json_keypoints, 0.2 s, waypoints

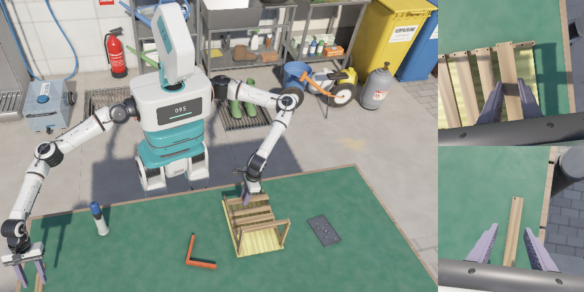R 429 -722 80, 32 -6 -95, -19 -98 0, 54. L 423 198 76, -3 -13 -99, -97 24 0, 29. Base. Camera 1206 -378 1395, -62 34 -71, 44 90 4
{"right": {"points": [390.2, -714.3, 193.2, 435.8, -685.7, 79.8, 421.5, -758.3, 79.8]}, "left": {"points": [427.6, 213.3, 195.1, 399.6, 204.0, 76.2, 447.4, 192.4, 76.0]}, "base": [0.0, 0.0, 0.000]}

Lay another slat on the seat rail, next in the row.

{"right": {"points": [390.1, -714.3, 193.1, 435.7, -685.6, 79.7, 421.4, -758.2, 79.8]}, "left": {"points": [427.5, 212.8, 194.6, 401.6, 203.5, 75.6, 445.5, 192.9, 75.4]}}
